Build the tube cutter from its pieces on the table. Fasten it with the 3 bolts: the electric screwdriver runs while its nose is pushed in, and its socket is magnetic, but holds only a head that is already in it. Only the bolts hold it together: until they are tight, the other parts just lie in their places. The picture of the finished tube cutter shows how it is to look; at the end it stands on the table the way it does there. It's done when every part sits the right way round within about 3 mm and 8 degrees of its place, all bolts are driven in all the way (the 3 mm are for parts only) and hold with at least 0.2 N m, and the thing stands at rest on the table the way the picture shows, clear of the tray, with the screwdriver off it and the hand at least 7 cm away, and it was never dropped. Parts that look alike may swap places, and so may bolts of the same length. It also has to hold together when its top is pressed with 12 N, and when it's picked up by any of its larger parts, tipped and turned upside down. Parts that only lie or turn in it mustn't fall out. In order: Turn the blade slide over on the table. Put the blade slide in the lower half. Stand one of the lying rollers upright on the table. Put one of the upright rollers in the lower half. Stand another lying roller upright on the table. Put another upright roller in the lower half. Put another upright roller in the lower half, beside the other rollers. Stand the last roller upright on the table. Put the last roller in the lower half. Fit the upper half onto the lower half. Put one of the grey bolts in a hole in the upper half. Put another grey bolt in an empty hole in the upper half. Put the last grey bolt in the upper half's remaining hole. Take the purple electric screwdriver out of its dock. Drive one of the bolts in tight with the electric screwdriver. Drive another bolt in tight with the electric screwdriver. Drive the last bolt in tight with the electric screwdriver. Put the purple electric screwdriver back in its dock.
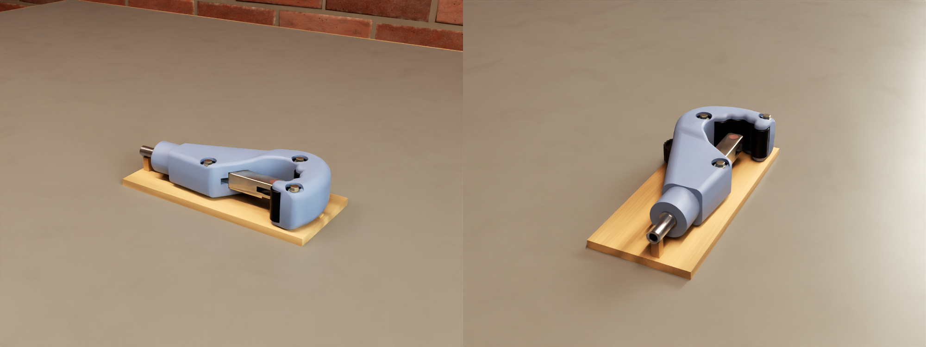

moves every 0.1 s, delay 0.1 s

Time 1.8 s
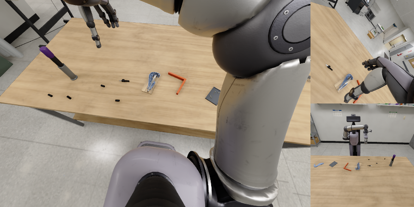C564 R462548329501600500513500599081t513490603i518589604m503590605r489590602e528519278 E508564

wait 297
Rm500499500
Ri498500500m500484499r500491501
Ri496500500m500463488r500464495
Ri496500500m501453468r502446473
Ri497500500m502464463r502456456
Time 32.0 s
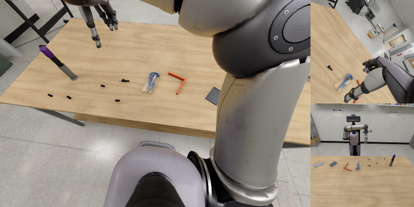C564 R462548329501600500513500599069t513490603i514589604m504553593r489554596e528519278 E508564

Rm501484473r502480460
Rm501496488
Rm500499494
Rm500500496r500500498
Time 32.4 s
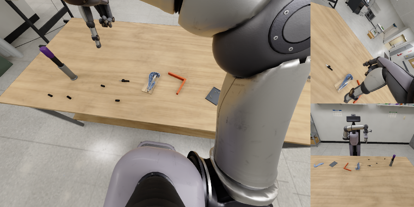C564 R462548329501600500513500599061t513489603i513589604m505537565r491534557e528519278 E508564

Rm500500497r500500499
B500506500
B500517500
R497500500 B500531500
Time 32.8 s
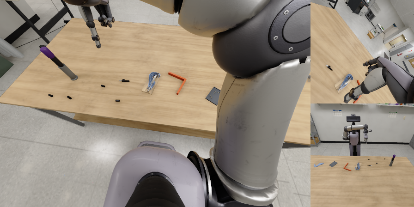C564 R461548329500600500513500599061t513489603i513589604m505537563r491534556e528519278 E508564

B500543500
B500553499
B499560499
B499564499
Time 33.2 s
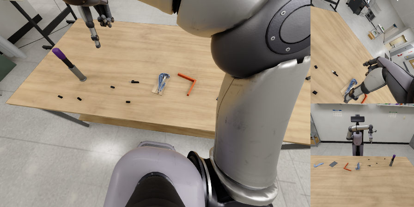C564 R461548329501600500513500599061t513489603i513589604m505537562r491534556e527519278 E508564

B499565500
B500563500
B500559500
B500551499
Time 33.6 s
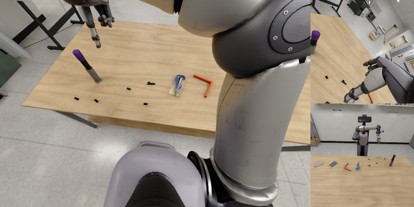C565 R462548329501600500513500599061t513489603i513589604m505537562r491534556e531519278 E508564

B500541499
B500529500
B500516500
hold
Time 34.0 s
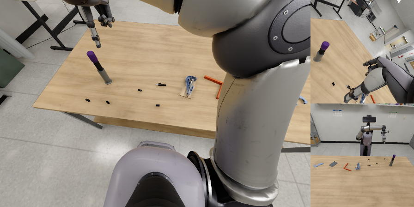C565 R462548329501600500513500599061t513489603i513589604m505537562r491534556e529518278 E508564

hold
hold
hold
hold
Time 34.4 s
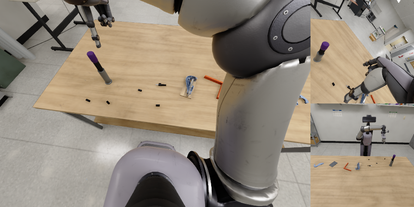C564 R462548329501600500513500599061t513489603i513589604m505537562r491534556e528519278 E508564

hold
hold
hold
hold
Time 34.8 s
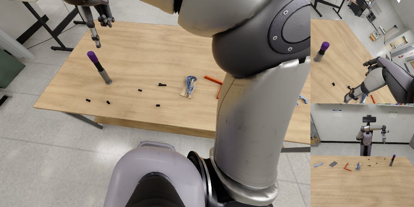C564 R462548329501600500513500599061t513489603i513589604m505537562r491534556e528519278 E508564

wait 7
R500500500
R503504501500500501500
R507509502500500502500t500505501i500496501
R515518505501500505500t500512501i500489501
R521526507501499507500t500512501i500487501
R529534511501499510500t500513500i500487500
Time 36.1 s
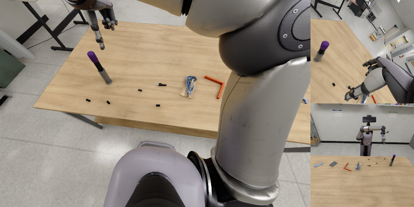C564 R465552330497600501513500599049t513497605i513581605m505537562r491534556e535519280 E508564

R533540513501499512500t500512500i500488500
R535544515502499512500t500512500i500487500
R535546514502499512500t500513500i500488500
R536548514501499513500t500510500i500488500
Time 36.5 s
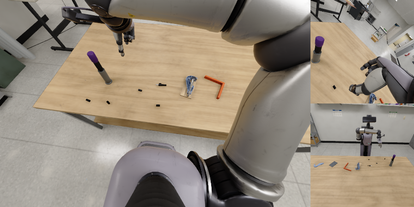C564 R477569336482598503512499599024t513513605i513563605m505537562r491534556e553524284 E508564

R538549514501499513500t500508500i500495500
R538548514501499513500t500502500i500496500
R536547514501499512500t500503500
R536548514501499513500t500502499i500496499
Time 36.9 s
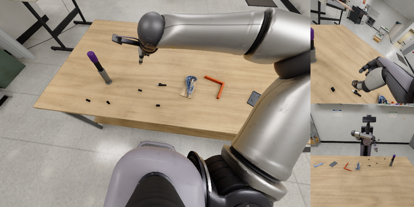C564 R489586341466594504511500599014t513520605i513557605m505537562r491534556e570535285 E508564

R536549514502499513500t501511497i501489497m500500498r500500498
R537548514502499513500t501518495i502482494m500500497
R537546514501499512500t501516495r500500497
R537547515501499512500t500509498i501493498m500500497
